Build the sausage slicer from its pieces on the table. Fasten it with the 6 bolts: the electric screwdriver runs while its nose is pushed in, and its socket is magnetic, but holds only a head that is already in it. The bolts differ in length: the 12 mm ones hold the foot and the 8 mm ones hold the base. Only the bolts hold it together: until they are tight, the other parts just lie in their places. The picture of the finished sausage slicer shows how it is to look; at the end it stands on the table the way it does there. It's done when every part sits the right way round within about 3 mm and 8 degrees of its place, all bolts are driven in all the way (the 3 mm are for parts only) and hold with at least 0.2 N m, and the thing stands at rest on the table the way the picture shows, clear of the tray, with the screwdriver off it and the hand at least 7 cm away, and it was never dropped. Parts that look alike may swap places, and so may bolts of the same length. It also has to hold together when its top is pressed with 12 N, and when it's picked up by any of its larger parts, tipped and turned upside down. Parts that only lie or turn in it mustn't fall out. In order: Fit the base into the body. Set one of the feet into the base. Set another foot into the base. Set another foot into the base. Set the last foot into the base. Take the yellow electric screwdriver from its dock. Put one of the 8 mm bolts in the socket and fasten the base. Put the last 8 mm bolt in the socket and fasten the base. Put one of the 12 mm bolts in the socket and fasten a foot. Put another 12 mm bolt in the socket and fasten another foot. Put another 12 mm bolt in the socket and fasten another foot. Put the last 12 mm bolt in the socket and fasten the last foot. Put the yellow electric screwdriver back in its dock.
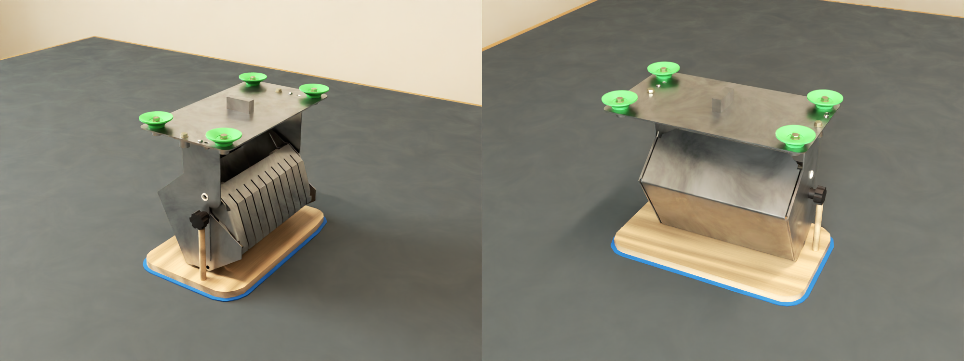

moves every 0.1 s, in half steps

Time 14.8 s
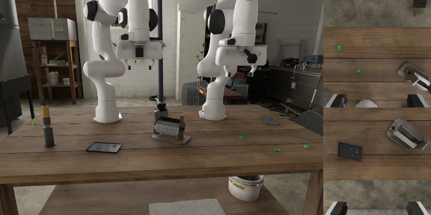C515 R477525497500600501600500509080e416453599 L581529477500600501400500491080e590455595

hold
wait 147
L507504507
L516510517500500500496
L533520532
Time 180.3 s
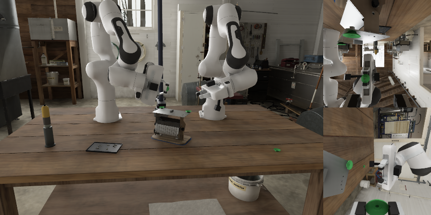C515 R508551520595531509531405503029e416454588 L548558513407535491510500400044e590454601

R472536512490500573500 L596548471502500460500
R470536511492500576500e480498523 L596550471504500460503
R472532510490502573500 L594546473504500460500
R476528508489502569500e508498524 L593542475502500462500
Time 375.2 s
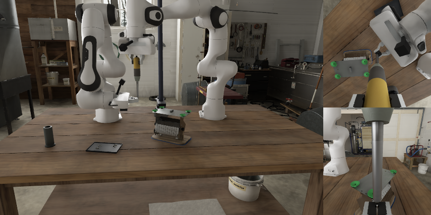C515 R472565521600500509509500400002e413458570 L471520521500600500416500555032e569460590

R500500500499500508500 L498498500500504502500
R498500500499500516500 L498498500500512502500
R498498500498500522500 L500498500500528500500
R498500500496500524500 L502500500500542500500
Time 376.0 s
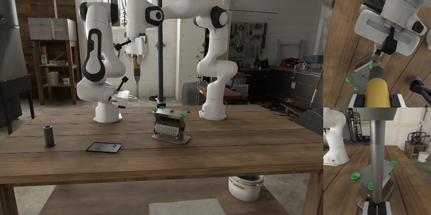C515 R472565521598518509509500400002e415455581 L471520521500600500451500587032e570460590

R500500500500500498500 L500500500500550500500
L500500498500550500500
L500500498500550500500
L500500500498550500500
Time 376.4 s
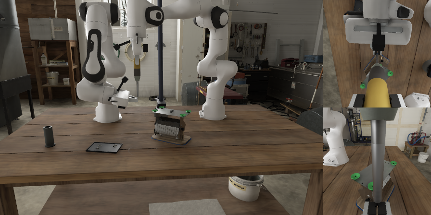C515 R472565521598517509509500400002e415455581 L471520521500600500493499600032e570460590

L500500502498550500500
L500500500500548500500
L500500500500550500500
L500500500500552500500
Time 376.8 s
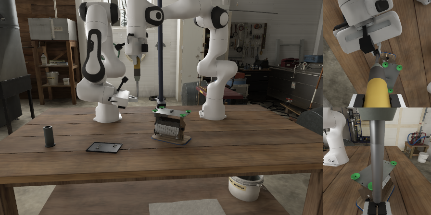C515 R472565521598517509509500400002e415455581 L471520521500600500526500597032e570460589

L500500500498554500500
L500498500498554500500
L500498500500524500500
L498500498500482500500
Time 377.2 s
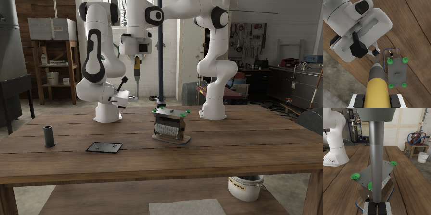C515 R472565521598517509509500400002e415455581 L471520521500600500556500583032e571460589

L498500500500458500500
L500500500500454502500
L500500500500454502500
L500500500500456500500
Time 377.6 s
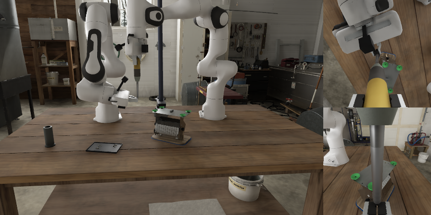C515 R472565521598517509509500400002e415455581 L471521521500600501526500597032e570460589

L498498500500470500500
hold
hold
L500498500498500502500
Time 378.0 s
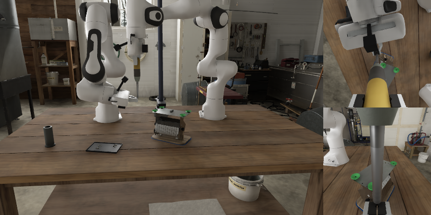C515 R472565521598517509509500400001e415455581 L471521521500600501513499599032e570460589

hold
hold
hold
R502500500500500500515
R502500500500500500506
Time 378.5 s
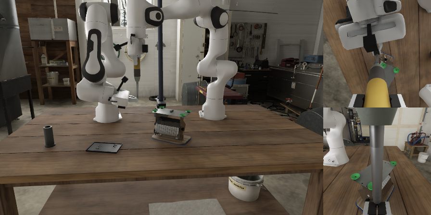C515 R472565521598517509509500400001e415455581 L471521521500600500512500599032e570460590

hold
R500500500500500500494 L500496500
R500500500500500500495 L502490500
L504484501
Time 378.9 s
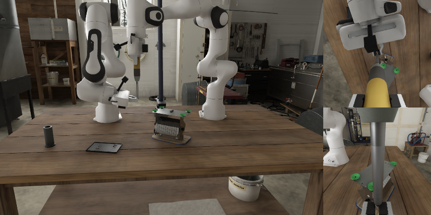C515 R472565521598517509509500400005e415455581 L471520521500600500512500599032e570460590

L506482501
L510486502
L512492502
hold
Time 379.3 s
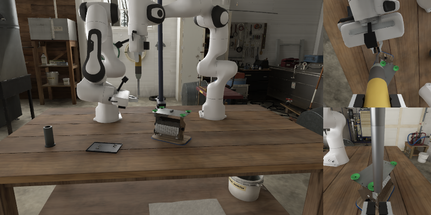C515 R472565521598517509509500400004e415455581 L473517521500600500512500599032e571459592

hold
hold
L500498500
hold
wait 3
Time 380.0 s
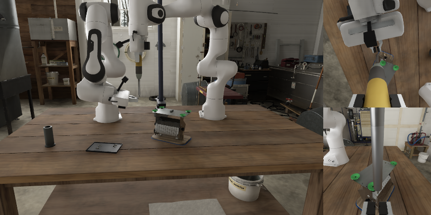C515 R472565521598517509509500400004e415455581 L473517521500600500512500599032e571459592

hold
hold
hold
hold
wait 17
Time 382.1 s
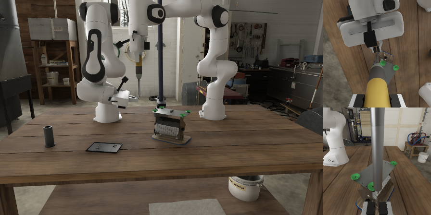C515 R472565521598517509509500400004e415455581 L473517521500600500512500599032e571459592

hold
hold
hold
hold
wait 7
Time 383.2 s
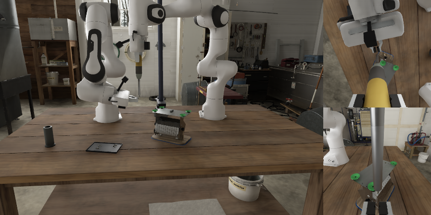C515 R472565521598517509509500400004e415455581 L473517521500600500512500599032e571459592

hold
hold
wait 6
R494502499 L506496501
R480506499 L515492505
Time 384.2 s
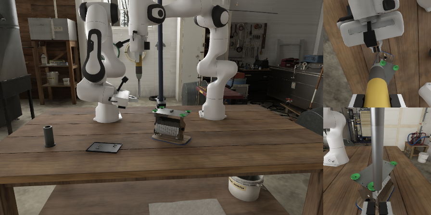C515 R472565521598517509509500400004e415455581 L474517521500600500512500599032e571459592

R464510496500500502500 L529496511
R451518492499502508500 L544514525
R442528481499506520500 L561534538
R437540465498510536500 L570546546
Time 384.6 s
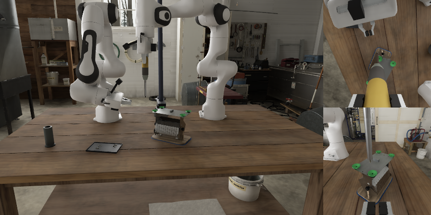C515 R462569519597523507507500400004e412455579 L483521526499600500512500599032e576455603

R434550455498514550504 L568548545
R433560451498518562500 L558548542
R433566449501520571500 L542542531
R436564447502520573500 L521536518
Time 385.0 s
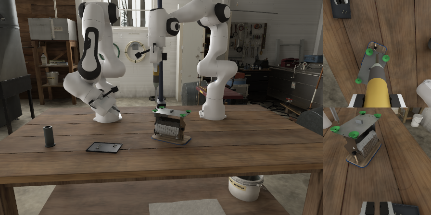C515 R447581509579561497495501400007e413455581 L495531534499600500512501599032e580453617

R436564447506520574500 L507524505
R436562447508520574500
R440560448509520570500 L500500500
R447554451508518564500e522526437
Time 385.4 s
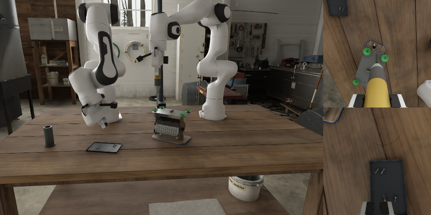C515 R433595498538592494481502402007e416458572 L496534535500600500512500599032e580453617

R454552456507516556500
R461550463506512548500e544532444
R468552471506510537500
R484544483502506523500
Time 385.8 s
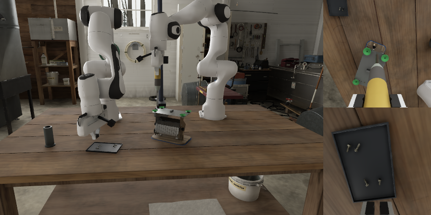C515 R423605490504600500471501404007e423464559 L496534535500600500512500599032e580453617

R495534495500502510500
R502518500
L500500500
hold
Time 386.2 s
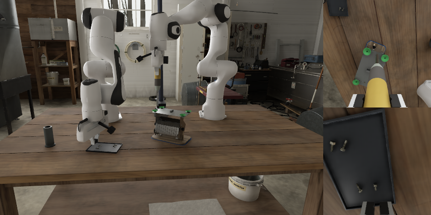C515 R423610490500600500470500405007e426467555 L496534535500600500512500599032e580453617

hold
hold
hold
hold
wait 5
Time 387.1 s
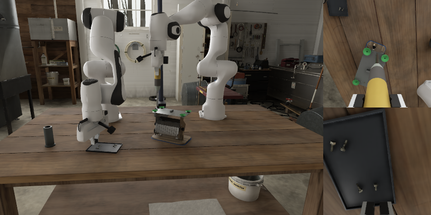C515 R423610490500600500470500405007e426467555 L496535535500600500512500599032e580453617

hold
hold
hold
hold
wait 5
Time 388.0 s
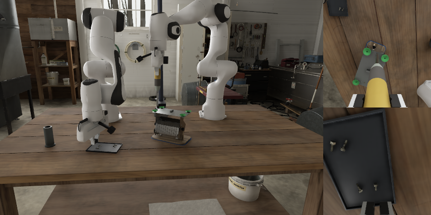C515 R423610490500600500470500405007e426467555 L496535535500600500512500599032e580453617

hold
hold
hold
hold
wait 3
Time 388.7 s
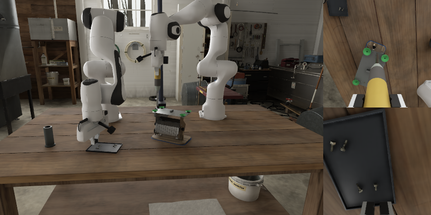C515 R423610490500600500470500405007e426467555 L496535535500600500512500599032e580453617

hold
hold
hold
hold
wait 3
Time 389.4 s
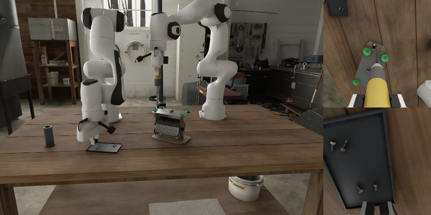C515 R423610490500600500470500405007e426467555 L496535535500600500512500599032e580453617

hold
hold
hold
hold
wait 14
